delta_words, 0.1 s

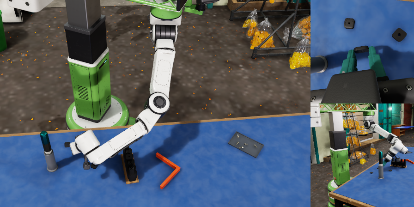R -282 1211 983, -30 81 50, 88 3 48, 27. Base. Camera 1275, 3 68 73, 100 -5 0

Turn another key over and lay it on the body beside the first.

R right 23 up 23 near 2 tipnear 12 cw 2 tipright 4 close 9 B500500500
